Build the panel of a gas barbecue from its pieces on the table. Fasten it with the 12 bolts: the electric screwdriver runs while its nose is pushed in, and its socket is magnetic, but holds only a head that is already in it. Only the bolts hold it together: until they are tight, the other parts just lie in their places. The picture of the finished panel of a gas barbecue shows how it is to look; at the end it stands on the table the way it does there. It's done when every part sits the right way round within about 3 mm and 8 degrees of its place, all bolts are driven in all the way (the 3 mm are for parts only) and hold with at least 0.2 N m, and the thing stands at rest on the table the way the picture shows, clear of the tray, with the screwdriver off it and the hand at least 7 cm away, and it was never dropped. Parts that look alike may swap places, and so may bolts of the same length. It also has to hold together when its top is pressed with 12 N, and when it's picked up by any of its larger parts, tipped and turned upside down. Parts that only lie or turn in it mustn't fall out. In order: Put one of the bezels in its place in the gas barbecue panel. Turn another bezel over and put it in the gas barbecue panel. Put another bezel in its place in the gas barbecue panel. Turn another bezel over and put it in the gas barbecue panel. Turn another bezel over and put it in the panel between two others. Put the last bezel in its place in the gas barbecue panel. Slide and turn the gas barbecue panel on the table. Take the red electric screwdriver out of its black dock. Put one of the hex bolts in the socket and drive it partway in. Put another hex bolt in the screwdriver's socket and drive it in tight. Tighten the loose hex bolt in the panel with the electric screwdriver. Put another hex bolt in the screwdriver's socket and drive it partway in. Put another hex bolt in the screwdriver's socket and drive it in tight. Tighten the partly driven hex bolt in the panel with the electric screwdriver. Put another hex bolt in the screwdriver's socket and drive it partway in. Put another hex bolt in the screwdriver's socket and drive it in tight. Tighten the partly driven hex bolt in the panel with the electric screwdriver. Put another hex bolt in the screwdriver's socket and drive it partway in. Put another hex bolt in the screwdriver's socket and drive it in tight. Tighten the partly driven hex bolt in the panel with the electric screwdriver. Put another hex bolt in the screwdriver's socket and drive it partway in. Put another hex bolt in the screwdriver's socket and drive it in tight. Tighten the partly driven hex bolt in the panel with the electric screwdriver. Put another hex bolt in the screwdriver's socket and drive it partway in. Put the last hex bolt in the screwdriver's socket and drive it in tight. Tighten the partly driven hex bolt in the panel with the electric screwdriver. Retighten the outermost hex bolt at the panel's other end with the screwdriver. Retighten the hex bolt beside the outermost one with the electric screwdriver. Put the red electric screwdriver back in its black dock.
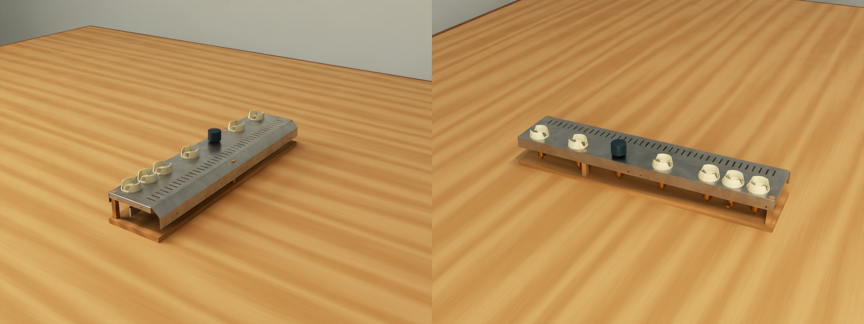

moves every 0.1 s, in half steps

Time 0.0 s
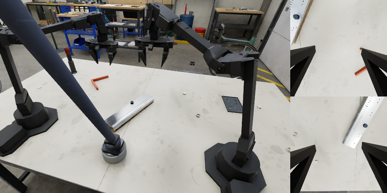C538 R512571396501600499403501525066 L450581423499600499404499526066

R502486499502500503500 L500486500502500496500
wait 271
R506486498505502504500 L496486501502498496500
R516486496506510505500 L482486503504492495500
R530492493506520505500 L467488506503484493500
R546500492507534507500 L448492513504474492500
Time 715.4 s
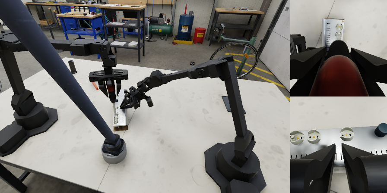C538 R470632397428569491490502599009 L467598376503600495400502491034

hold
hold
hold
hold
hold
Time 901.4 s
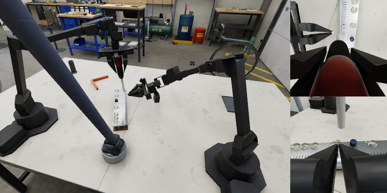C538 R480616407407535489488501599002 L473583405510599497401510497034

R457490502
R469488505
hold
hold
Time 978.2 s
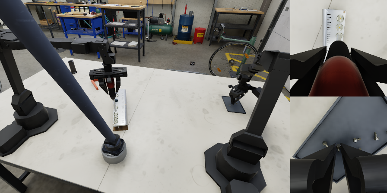C538 R633641415499600498582501557006 L465598383504600496401504490035

R504502499502496499500
R504506499
hold
hold
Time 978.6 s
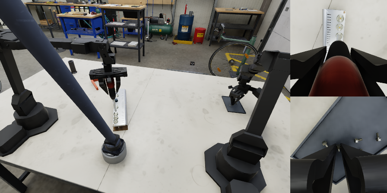C538 R633642415500600498582501558006 L465598383504600496401504490035

hold
hold
R503498500500500500505
hold
hold
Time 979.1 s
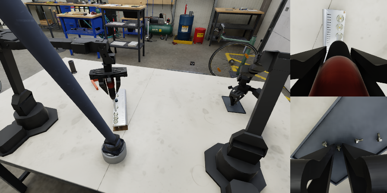C538 R633642415499600498582501558011 L465598383504600496401504490035

hold
hold
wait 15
R506490501503498498500
R509480499506498498500
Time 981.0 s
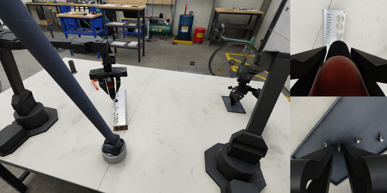C538 R633643414499600498581502558011 L465598383504600496401504490035

R510472497
R512470496508500497500
R510474497506502498500
R506490498503500498500
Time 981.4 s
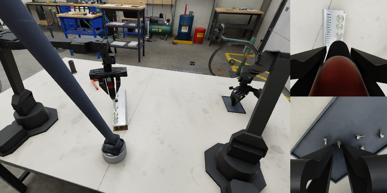C538 R634642413499600498581502558011 L465598383504600496401504490035

R503500500502500499500
R503502500
R504502502
hold
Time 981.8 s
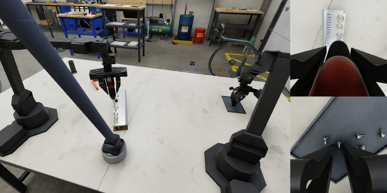C538 R634643413499600498581502558011 L465598383504600496401504490035

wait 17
R506488505503500498500
R507470510508500497500
R508464511
R509464513
R507474510506500498500
R504492505503500498500
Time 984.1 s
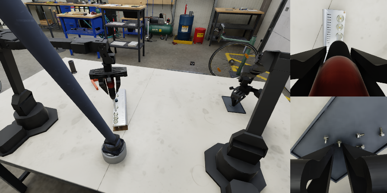C538 R634642413499600498581502559011 L465598383505600496401504490035

R504500502502500499500
R503502500
hold
R503502500
R503500500
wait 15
R501496502
R502488506503500498500
R503482508503500498489
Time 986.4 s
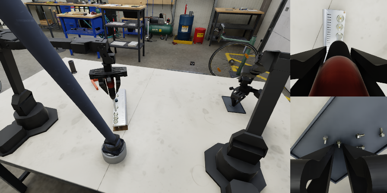C538 R634643413499600498581502559011 L465598383505600496401504490035

hold
hold
hold
R504482509
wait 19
L503472500
R505476511508500497500 L505470504500498493500
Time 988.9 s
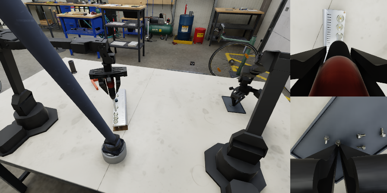C538 R634643413499600498581502559002 L465598383505600496401504490035

R507466513 L508468511501496494500
R507458513 L513458525500488493500
R504450512 L516448543500480493500
R495446511509498499500 L521440564500472493500
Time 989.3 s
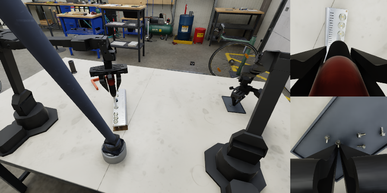C538 R634642413499600497581502559002 L466595384505600496401505487035

R481446508508494501500 L527432582500464493500
R460448506510490507500 L530432587500462493500
R436450504511484512500 L529440585501462492500
R412454501514480517500 L523450570501470492500
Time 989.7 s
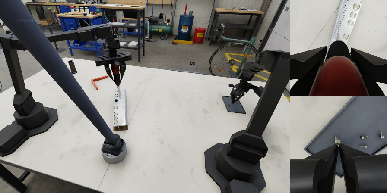C538 R629637413495600499578504562002 L471587398508600497406506466035

R392456501515476521500 L516458553501476492500
R377458500516472526500 L511466532
R368460499518470529500 L506472518501492494500
R364462496518470532500
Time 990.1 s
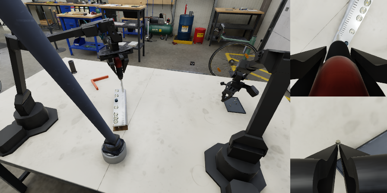C538 R614634412484599503569509572002 L472584404509600498410508457035

R364462496518472532500
R362464496518472532500
R359464496518472532500
R357462497518472532500
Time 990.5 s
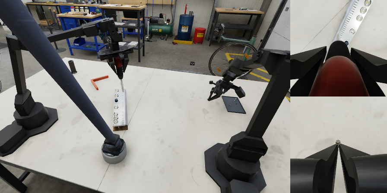C538 R590631411464593506552515584002 L473584404509600498410508457035

R360460497518474532500
R361458499518476532500
R362458496517476534500
R362464496516476533500
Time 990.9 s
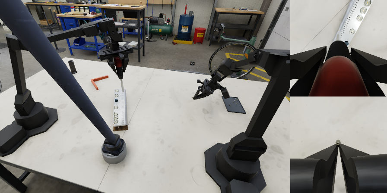C538 R571628411450586506538516591002 L473584404509600498410508457035

R362472493515476534500
R363474498512478533500
R362474503512480533500
R361472506512480533500
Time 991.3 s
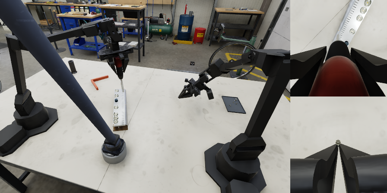C538 R547624409433574503520515597002 L473584404509600498410508457035

R360466504515480534500
R359464503515482534500
R360464500513484532500
R358464501512484533500
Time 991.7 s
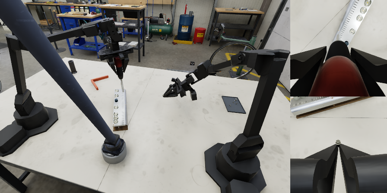C538 R525621409421561499507511599002 L473584404509600498410508457035

R358464501512484533500
R358462501512486533500
R360460500511486532500
R366462498509488530500
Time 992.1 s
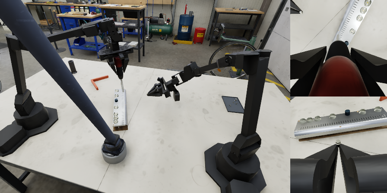C538 R506617408413549494497507600002 L473584404509600498410508457035

R373466498508490529500
R383472498508492524500
R394480500507494520500
R411486500506498515500
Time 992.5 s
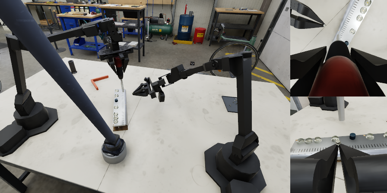C538 R487615407408538490490503599002 L473584404509600498410508457035

R430490501
R449490505503500508500
R465490506
R479488508
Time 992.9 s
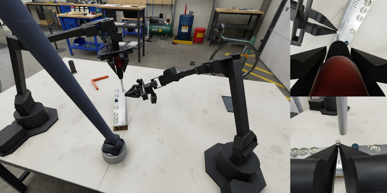C538 R476616406407534489489502599002 L473584404509600498410508457035

hold
hold
hold
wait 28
R493480507 L501478502
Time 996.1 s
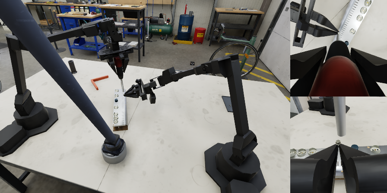C538 R475616406407534489489502599002 L473584404509600498410508457035

R494474509 L500474500500500493500
R494468512 L499474498
R495464514505500504500
R495454511506500505500 L498474501503500493500
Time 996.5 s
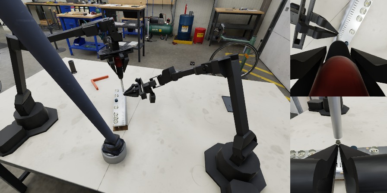C538 R475615407407534489489502599002 L473583404509600498410508457035

R497446510507500507500
R497442507
R497440507
R497440507510500507500 L497476500501496494500
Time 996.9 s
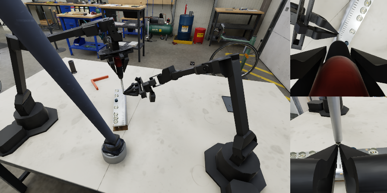C538 R475614407407534489489503599002 L473583404509600498410508457035

L497476500501494494500
L496476498501498494500
R496448508 L498476497500506493500
R495448506 L500476497500500493500
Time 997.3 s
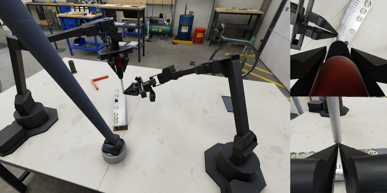C538 R475613407407534489489502599002 L473583404509600498410508457035

R495446506509500509500 L500476497499486491500
L500476500500472493500
L500476503500466493500
R494448505 L497476502501478494500
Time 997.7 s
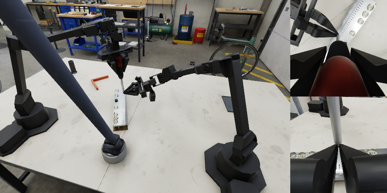C538 R475613407407534489489502599002 L473584404510600498417507444035

L496476501502492496500
R494448505 L494476499502512496500
L495476496504526495500
L498476497503534493500
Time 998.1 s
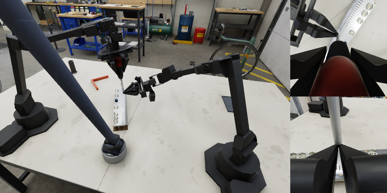C538 R475613407407534489489502599002 L472584404509600498414507450035

L500476497503534490500
L502478499501514492500
R495448506 L503478500501492492500
R495448506 L501478502500472493500
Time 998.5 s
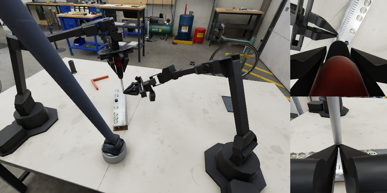C538 R475613408407534489489502599002 L473584404509600498411508455035

L500478503501464494500
L496478501501482494500
L494480499502508496500
R492446503 L494480499504528495500
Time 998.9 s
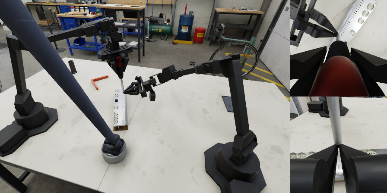C538 R475613408407534489489502599002 L473584404509600499414507449035

R492444503509500509500 L496480498504538495500
R492442503 L499482498504534495500
R492440503510500510500 L499482498504524495500
L499482498501500494500
